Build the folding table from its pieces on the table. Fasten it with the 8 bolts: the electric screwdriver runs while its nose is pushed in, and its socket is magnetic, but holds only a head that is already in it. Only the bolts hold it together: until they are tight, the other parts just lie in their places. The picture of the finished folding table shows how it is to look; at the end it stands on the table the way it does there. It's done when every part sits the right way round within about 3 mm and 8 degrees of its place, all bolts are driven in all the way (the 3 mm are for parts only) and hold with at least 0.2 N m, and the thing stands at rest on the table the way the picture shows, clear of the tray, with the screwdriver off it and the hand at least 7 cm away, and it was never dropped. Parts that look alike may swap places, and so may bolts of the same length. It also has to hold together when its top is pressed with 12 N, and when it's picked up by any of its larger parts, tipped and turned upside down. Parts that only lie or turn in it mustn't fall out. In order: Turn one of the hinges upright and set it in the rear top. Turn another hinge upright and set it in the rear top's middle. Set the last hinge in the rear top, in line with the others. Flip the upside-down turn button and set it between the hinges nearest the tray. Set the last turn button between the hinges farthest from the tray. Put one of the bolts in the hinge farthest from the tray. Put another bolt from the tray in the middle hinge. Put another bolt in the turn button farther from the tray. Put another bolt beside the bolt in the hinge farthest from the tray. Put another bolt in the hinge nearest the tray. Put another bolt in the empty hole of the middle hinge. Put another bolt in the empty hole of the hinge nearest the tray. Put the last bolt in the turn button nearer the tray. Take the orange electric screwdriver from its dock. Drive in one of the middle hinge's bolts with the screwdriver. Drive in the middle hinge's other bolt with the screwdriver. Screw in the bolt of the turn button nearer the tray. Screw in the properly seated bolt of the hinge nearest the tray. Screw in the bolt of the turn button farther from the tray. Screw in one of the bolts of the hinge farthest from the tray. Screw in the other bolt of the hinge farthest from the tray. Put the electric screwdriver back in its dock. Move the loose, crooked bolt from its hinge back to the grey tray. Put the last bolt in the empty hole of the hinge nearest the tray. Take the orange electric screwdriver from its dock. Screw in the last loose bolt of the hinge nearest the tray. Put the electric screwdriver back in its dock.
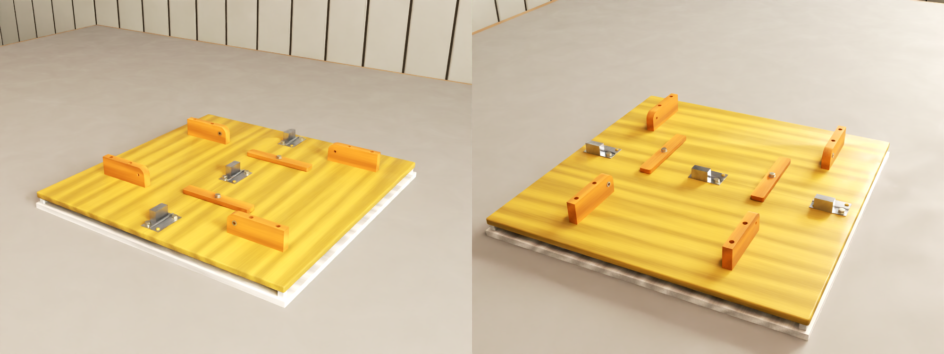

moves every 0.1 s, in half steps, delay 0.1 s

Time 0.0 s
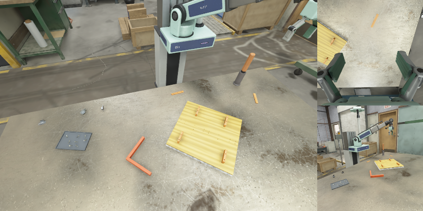C551 R643576397498600501596501528096e628528415

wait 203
R494502499
R486504500
R465510497
R442518495500500500460
R415528493500500500460
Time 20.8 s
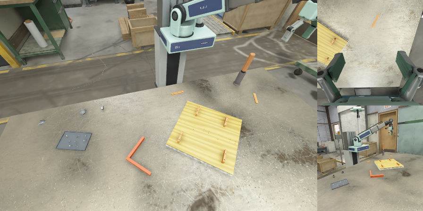C551 R640577397498600501596501528096e624529415

R393536493500500500460
R379542493500500500468
R370544491
R368544490
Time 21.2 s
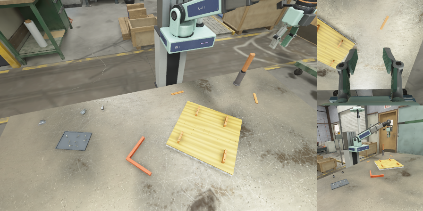C551 R624582395499600501596501528041e608535415

R368544490
R368544490
R368544490
R368546490
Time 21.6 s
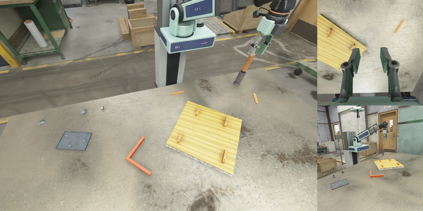C551 R602590394499600501596500528040e589542415

R368546490
R368544490
R366542489
R368542488
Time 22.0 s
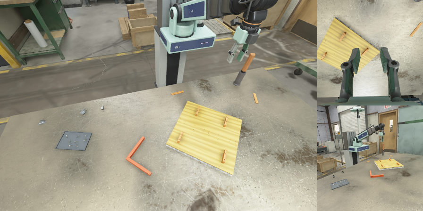C551 R581597392499600501596500528041e571548415

R367542486
R369542485
R368540483
R368542483
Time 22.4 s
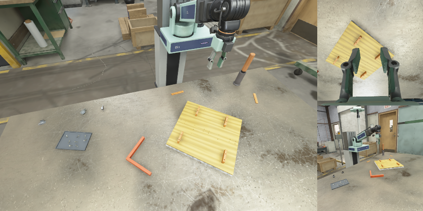C551 R559604390499600501596500528040e554554413

R367542486
R366544489
R367544493
R367544493
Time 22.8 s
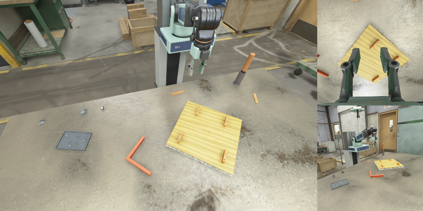C551 R538611387500600501596500528040e537560412

R368544495
R368544495
R367544493
R369542492
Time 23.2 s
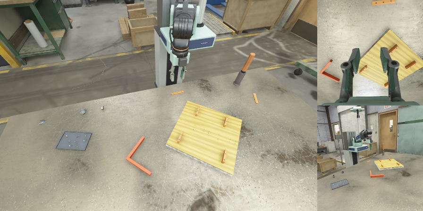C551 R517618386500600501596500528041e519566411

R368544490
R368542490
R366542489
R366542489
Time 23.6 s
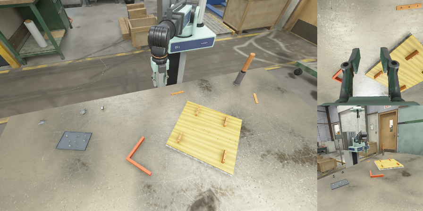C551 R495625385500600501596500528041e502571408

R366544489
R366544489
R366544489
R368544490
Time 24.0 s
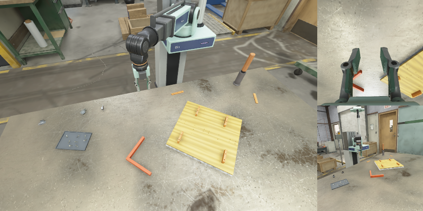C551 R474632383500600501596500528040e483577405

R368544490
R368544490
R368544490
R366544489
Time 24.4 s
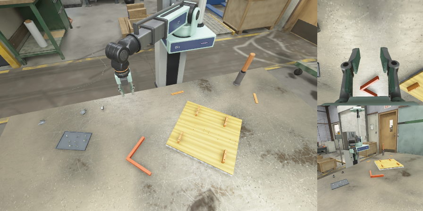C551 R452639381500600501596500528040e464583402

R368544490
R369544489
R375546490
R389544491
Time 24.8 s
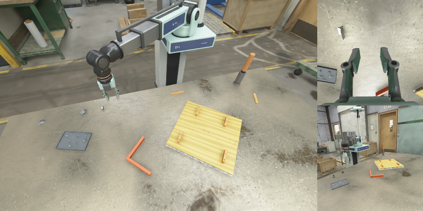C551 R431647380500600501596500528040e445589399

R409542492
R437540495
R463536498
R483528499
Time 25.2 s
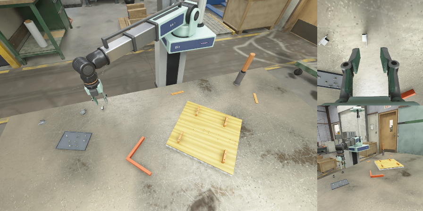C551 R417653379500600501596500528040e434595397

R492520498
R497512499
hold
hold
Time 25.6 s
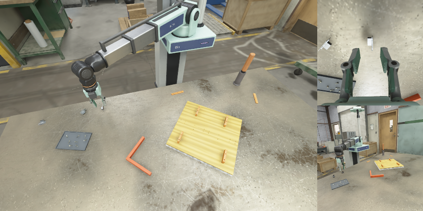C551 R415657378499600501596500528040e433597397

hold
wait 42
R500500500500496500500
R500500500500492500500
R500498500500480500500
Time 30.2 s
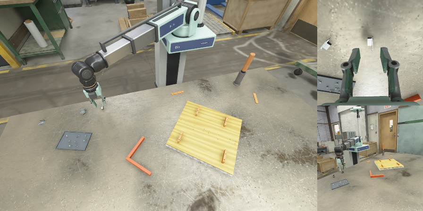C551 R415657378499600501596500530040e433597397

R497498499499466498509
R498498501501448497500
R498498501500434496500
R498498501500424496500
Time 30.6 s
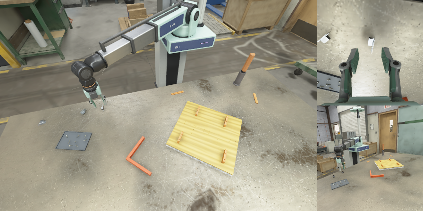C551 R416656378500600501586499552049e433597397

R498498501500418496500
R497498502500416496500
R497498502498414497500
R497498502497414495500
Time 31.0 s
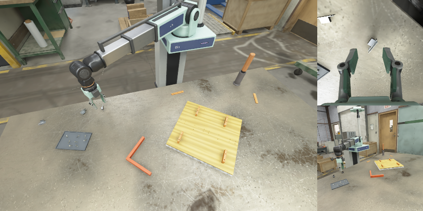C551 R416656379503600501554498584049e431596397

R498498501497416495500
R498498501497416495500
R498500501497418495500
R498502501497424495500
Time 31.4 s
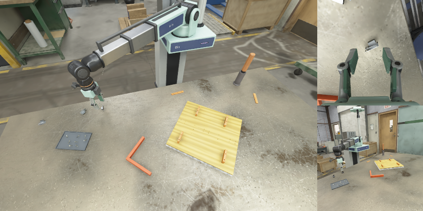C551 R416656379505600501510498600049e429596397

R498504501497434495500
R498508501496450498500
R498510501497466499500
R500512500
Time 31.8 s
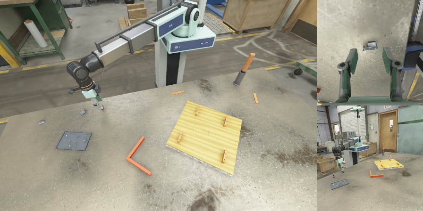C551 R415657380507600501478500598049e428597397

R500510500500490500500
hold
hold
hold
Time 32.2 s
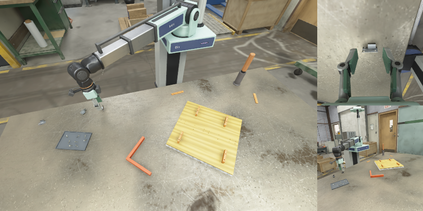C551 R415658380507600501474500597050e428598396

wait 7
R500502500
R500506500499502498500
R500510500
R499514498
R499518498502502499500
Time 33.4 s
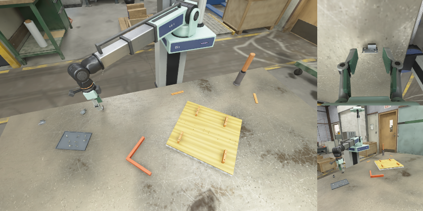C551 R415659380507600501475501597049e428599397

R500522500
R500522500
R500520500
R499514498
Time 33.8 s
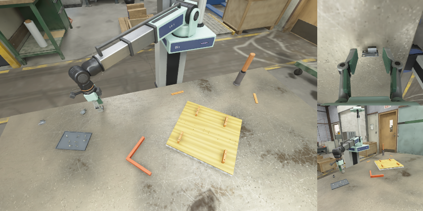C551 R415663379508600502476500597050e428602396

R499510498
R500506500
hold
R500502500500500500481
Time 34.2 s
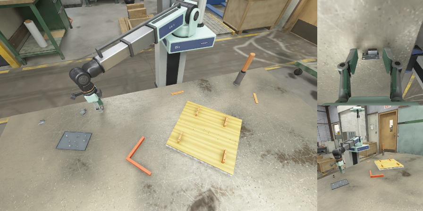C551 R415664379508600502476500597050e428603396

hold
hold
hold
hold
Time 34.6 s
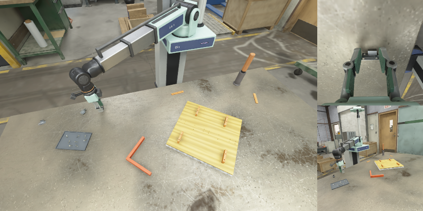C551 R415664379508600502476500597035e428603396

hold
R500500500499500498493
R500500500499500498504
hold
hold
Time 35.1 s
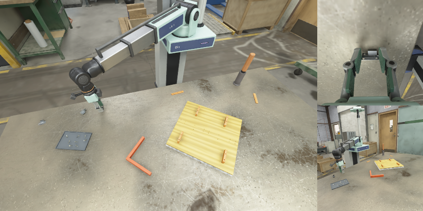C551 R415664379508600501476501597034e427603396

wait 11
R500498500
R500496500499500503500
R502494499498500508500
R503492501496500519500
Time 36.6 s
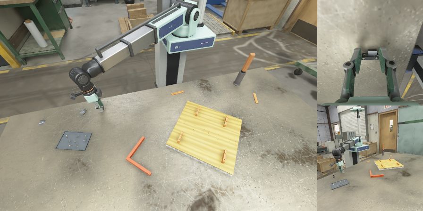C551 R415664379508600501476501597034e428603396

R506492501493500530500
R507494503490500544500
R509496503486500556500
R509498503485500565500
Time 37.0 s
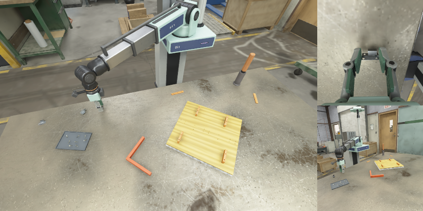C551 R416663379490600498476500597034e440602400

R511498502484500567500
R511498502485500569500
R511500502485500569500
R511502502483500570500
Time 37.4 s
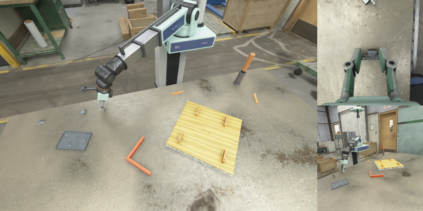C551 R417663380455589490476499597034e460608406

R513504501483500570500
R513506501485498565500
R512508500486498559500
R509510499488498548500
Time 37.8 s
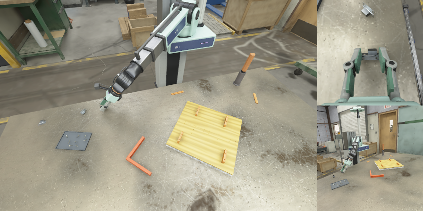C551 R418664380426565484477498597034e475620410

R506510498491498534500
R506508498494498520500
R503506498498500511500
hold
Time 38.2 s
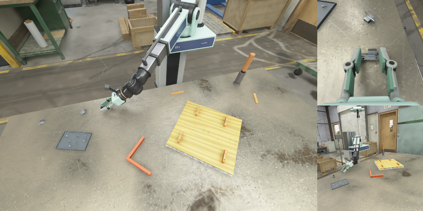C551 R419665380415549480476498597034e480627412

R500502500
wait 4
R500502500499500498517
hold
hold
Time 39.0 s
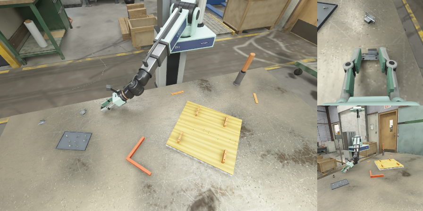C551 R419665380414547480477498597034e481628412

hold
hold
hold
hold
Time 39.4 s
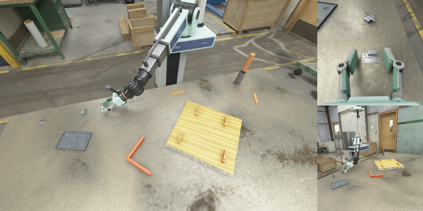C551 R419666380414548480477499597051e481628412

hold
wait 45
R498498501502500499500
R498498501501500494500
R497498502505500485500
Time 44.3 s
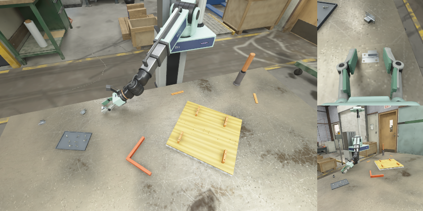C551 R419665380415549480477498597052e480627412

R496498500508500471500
R493498500511500455500
R493500500513500439500
R492500498515500428500
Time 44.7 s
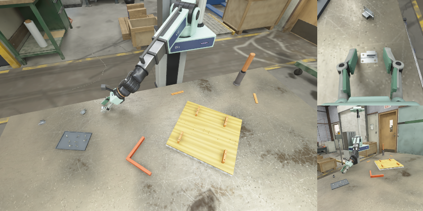C551 R418665381427566484477498597052e473619410

R492502498517498420500
R492502495518498417500
R493500497517498415500
R493498497516498421500
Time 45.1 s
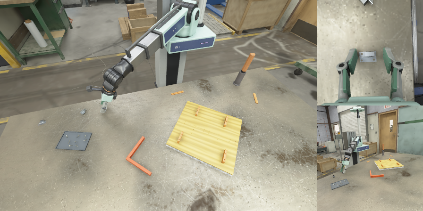C551 R417666381462592492476499597052e454608404

R494496499514498429500
R494496499512498445500
R497498499508500461500
R498498501505500478500
